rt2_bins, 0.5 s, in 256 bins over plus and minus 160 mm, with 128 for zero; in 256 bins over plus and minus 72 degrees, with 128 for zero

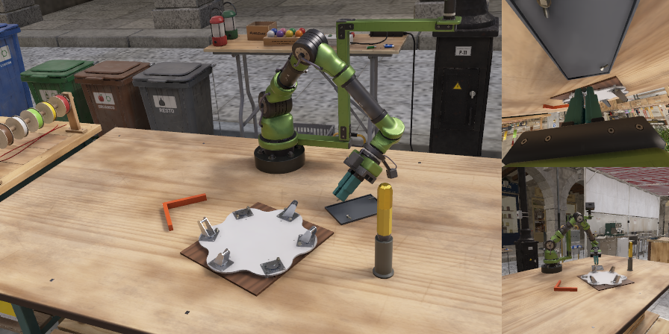R 252 272 58, 52 -52 -68, 71 71 0, 9. Camera 1436 589 783, -80 -39 -45, -39 92 -10

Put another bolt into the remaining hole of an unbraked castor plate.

0 178 68 165 149 149 132 235
